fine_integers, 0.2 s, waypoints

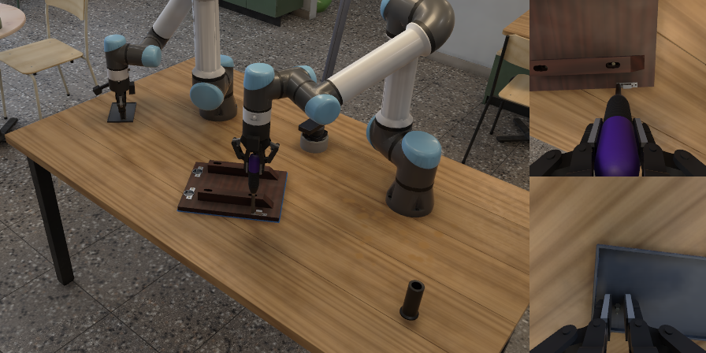R 348 -641 789, 0 -1 -100, -61 -79 0, 12. L 455 102 954, 1 -1 -100, -50 86 -1, 31. Camera 1465 943 1866, -63 -50 -59, -64 77 4
34826,-64136,78920,29655,-10187,69,1239,45460,10229,95428,-8138,30226,-132,3116

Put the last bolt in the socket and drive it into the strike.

34274,-63865,79477,29652,-10180,84,1237,45343,10255,94880,-8090,30227,-190,2126
